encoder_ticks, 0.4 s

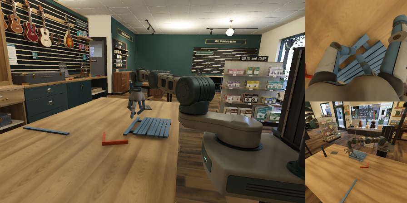R joints 17 35 78 19 -1 83 129, 562 -480 72, 0 0 -100, -100 0 0, 7, tips 0 -14 151, 118 0 143, 0 12 149, -117 0 144. Torso joints 564. Base. Camera 277 583 398, 16 -96 -21, -99 -17 4
2238,2446,2939,2261,2033,2992,3520,7,0,-14,151,118,0,143,0,12,149,-117,0,144,564,0,0,2048

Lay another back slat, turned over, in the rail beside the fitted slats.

2238,2446,2943,2262,2034,2987,3519,36,0,-27,157,124,0,138,0,27,158,-124,0,138,564,0,0,2048
